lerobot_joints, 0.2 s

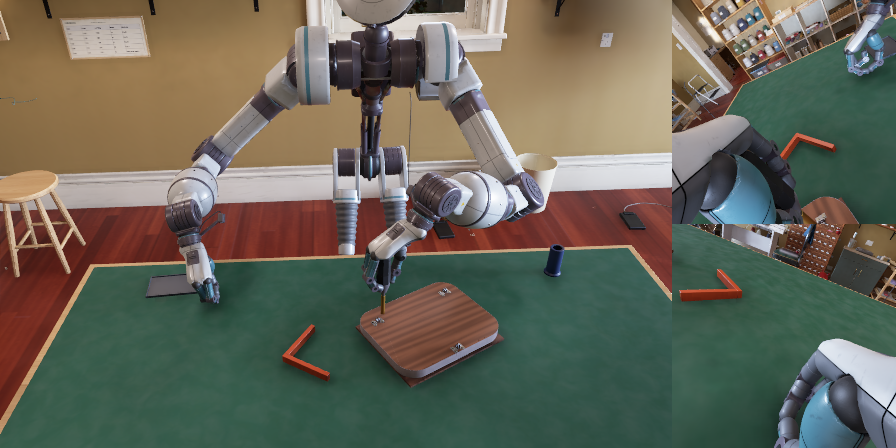R joints 6 45 16 109 59 -61 2, 542 -486 769, -4 23 -97, 100 5 -3, 0, tips 24 50 133, 28 65 135, 9 54 81. L joints 67 25 -42 103 59 -79 -12, 699 -23 937, 0 -3 -100, -45 89 -3, 22, tips 25 -38 153, 34 -81 154, 9 -81 154. Torso joints 476. Base. Camera 1793 -144 1795, -85 0 -53, 2 100 -3
{"right_j1.pos": 5.8, "right_j2.pos": 45.1, "right_j3.pos": 16.0, "right_j4.pos": 109.1, "right_j5.pos": 59.5, "right_j6.pos": -61.2, "right_j7.pos": 2.0, "right_grip.pos": 0, "right_thumb_x.pos": 23.9, "right_thumb_y.pos": 49.8, "right_thumb_z.pos": 132.8, "right_index_x.pos": 27.8, "right_index_y.pos": 65.5, "right_index_z.pos": 135.0, "right_middle_x.pos": 8.9, "right_middle_y.pos": 53.9, "right_middle_z.pos": 81.0, "left_j1.pos": 66.9, "left_j2.pos": 24.9, "left_j3.pos": -42.1, "left_j4.pos": 103.2, "left_j5.pos": 59.2, "left_j6.pos": -79.1, "left_j7.pos": -11.6, "left_grip.pos": 19, "left_thumb_x.pos": 25.0, "left_thumb_y.pos": -38.5, "left_thumb_z.pos": 152.9, "left_index_x.pos": 33.7, "left_index_y.pos": -81.4, "left_index_z.pos": 154.3, "left_middle_x.pos": 8.6, "left_middle_y.pos": -80.6, "left_middle_z.pos": 153.8, "t1.pos": 476.1, "forward.pos": 0.0, "left.pos": 0.0, "turn_left.pos": 0.0}

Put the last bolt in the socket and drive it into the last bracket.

{"right_j1.pos": 5.6, "right_j2.pos": 45.1, "right_j3.pos": 16.2, "right_j4.pos": 109.3, "right_j5.pos": 59.6, "right_j6.pos": -61.4, "right_j7.pos": 2.1, "right_grip.pos": 0, "right_thumb_x.pos": 24.4, "right_thumb_y.pos": 52.6, "right_thumb_z.pos": 131.2, "right_index_x.pos": 28.3, "right_index_y.pos": 62.5, "right_index_z.pos": 133.5, "right_middle_x.pos": 8.8, "right_middle_y.pos": 55.0, "right_middle_z.pos": 82.0, "left_j1.pos": 67.0, "left_j2.pos": 24.9, "left_j3.pos": -42.0, "left_j4.pos": 103.3, "left_j5.pos": 59.2, "left_j6.pos": -79.1, "left_j7.pos": -11.5, "left_grip.pos": 6, "left_thumb_x.pos": 25.0, "left_thumb_y.pos": -64.5, "left_thumb_z.pos": 143.9, "left_index_x.pos": 31.9, "left_index_y.pos": -67.7, "left_index_z.pos": 150.3, "left_middle_x.pos": 8.2, "left_middle_y.pos": -69.5, "left_middle_z.pos": 150.0, "t1.pos": 476.2, "forward.pos": 0.0, "left.pos": 0.0, "turn_left.pos": 0.0}
